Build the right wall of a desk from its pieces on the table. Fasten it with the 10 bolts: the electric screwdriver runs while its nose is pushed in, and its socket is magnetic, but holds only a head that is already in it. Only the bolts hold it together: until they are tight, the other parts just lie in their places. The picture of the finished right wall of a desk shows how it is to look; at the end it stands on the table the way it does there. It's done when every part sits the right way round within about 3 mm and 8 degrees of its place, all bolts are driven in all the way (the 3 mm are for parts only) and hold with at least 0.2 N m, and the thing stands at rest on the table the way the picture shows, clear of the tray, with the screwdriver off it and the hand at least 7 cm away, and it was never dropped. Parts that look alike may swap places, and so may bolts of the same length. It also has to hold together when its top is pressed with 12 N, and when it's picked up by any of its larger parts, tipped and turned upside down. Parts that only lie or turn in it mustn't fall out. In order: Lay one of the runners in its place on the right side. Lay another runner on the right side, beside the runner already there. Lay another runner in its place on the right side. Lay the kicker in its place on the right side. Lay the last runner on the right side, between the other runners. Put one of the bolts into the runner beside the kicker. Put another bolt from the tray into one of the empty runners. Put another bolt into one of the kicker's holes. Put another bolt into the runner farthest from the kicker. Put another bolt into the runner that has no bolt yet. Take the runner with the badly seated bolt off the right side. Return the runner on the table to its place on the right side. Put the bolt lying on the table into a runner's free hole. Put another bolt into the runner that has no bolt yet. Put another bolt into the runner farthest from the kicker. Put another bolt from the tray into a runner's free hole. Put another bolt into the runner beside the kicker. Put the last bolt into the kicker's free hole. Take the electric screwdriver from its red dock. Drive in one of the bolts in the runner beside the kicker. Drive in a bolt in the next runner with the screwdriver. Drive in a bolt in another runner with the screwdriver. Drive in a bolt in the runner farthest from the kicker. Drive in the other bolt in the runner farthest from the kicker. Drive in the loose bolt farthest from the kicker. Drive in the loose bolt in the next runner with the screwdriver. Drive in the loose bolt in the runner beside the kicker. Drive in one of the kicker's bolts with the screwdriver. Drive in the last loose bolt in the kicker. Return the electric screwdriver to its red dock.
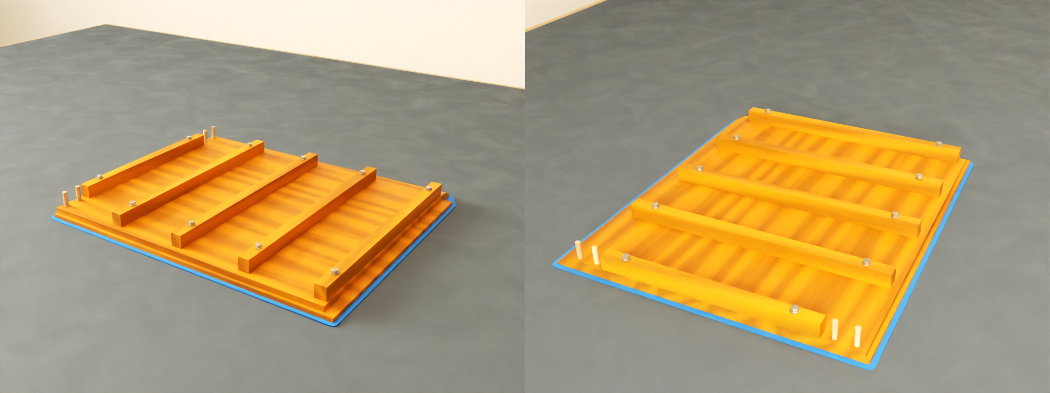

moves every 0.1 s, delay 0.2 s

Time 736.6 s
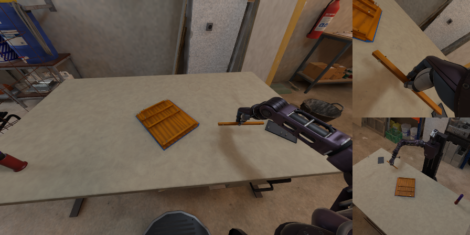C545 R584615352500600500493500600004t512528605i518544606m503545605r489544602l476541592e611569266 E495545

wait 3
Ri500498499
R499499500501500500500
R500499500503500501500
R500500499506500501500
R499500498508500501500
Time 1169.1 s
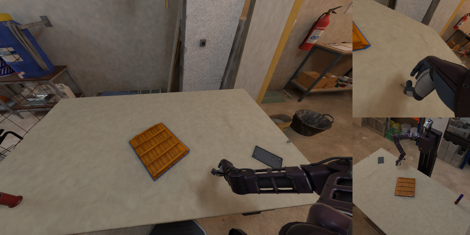C545 R555658310476597505537504593006t515526591i515552592m505537562r492534555l482532550e608575269 E495545

R497498503498482500500
R498498503497482500500
R498498503497482500500e502489501
R498498503497482500500
R498498503497482500500
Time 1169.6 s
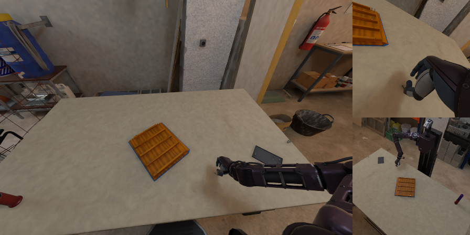C545 R554658311476597492503509600006t515526591i515552592m505537562r492534555l482532550e610570268 E495545

R497498503497481500500e501495501
R497498503498481499500
R497498502498482499500
R497498502498482499500e496492510
R497498503498482499500e494491512
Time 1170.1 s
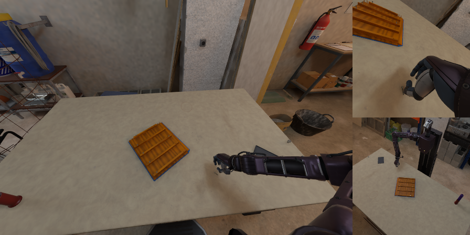C545 R553656312481596482473513595006t515526591i515552592m505537562r492534555l482532550e610565271 E495545

R497499502498481499500e492489517
R496499503498481499500e488485524
R496498503498481498500
R497497503498482497500
R497498503498482497500
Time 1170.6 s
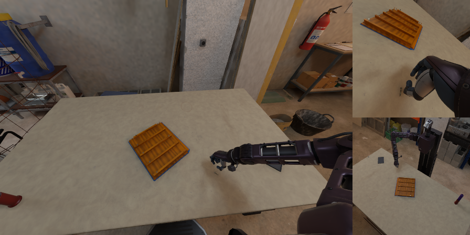C545 R552655313493596473440518578006t515526591i515552592m505537562r492534555l482532550e604558281 E495545

R496498501499482499500
R496498500499481501500
R497499500499481502500e505519491
R497499501499481502500
R498499501500482502500e500515496
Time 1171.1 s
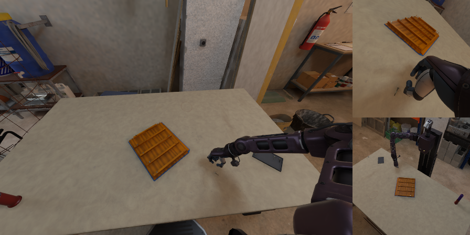C545 R551655314502595470419519556006t515526591i515552592m505537562r492534555l482532550e603561283 E495545

R498499500500482503500
R498500499499482504500
R498501499499482504500
R500502498500482503500
R501502497500482503500
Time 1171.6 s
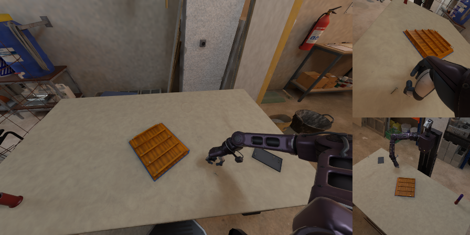C545 R551656314506595470404514525006t515526591i515552592m505537562r492534555l482532550e601569283 E495545

R501502497500482503500
R500502498500482503500
R500502497499482503500
R500502497498483503500e491504510
R501503497498483503500
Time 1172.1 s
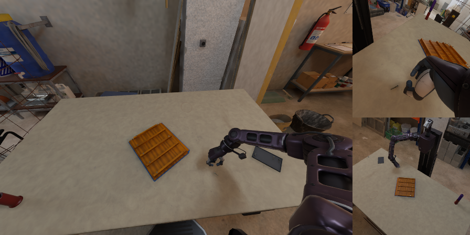C545 R552657313510596473401508492006t515526591i515552592m505537562r492534555l482532550e598573286 E495545

R501502498499482502500
R501503497499482502500
R500504497498483502500
R500506497498485502500e486504511
R501510498498488501500
